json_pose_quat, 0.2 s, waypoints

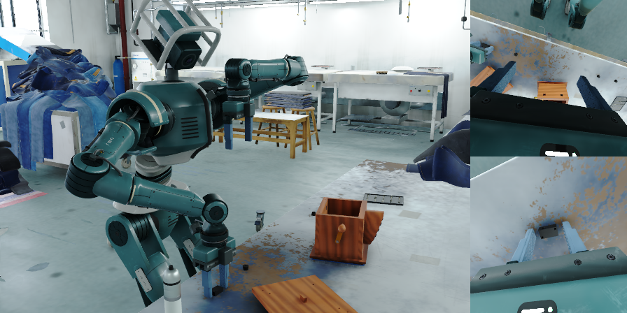R 371 -332 15, 0 0 -100, 17 99 0, 50. L 286 -39 324, 0 0 -100, 0 100 0, 110. Base. Camera 954 -1282 623, -47 85 -24, 88 48 -2
{"right": {"position": [0.371, -0.332, 0.015], "rotation": [0.001, 0.087, 0.996, 0.001], "gripper": 0.050}, "left": {"position": [0.286, -0.039, 0.324], "rotation": [0.001, 0.000, -1.000, 0.000], "gripper": 0.110}, "base": [0.000, 0.000, 0.000]}

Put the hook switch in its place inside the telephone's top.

{"right": {"position": [0.371, -0.332, 0.014]}}
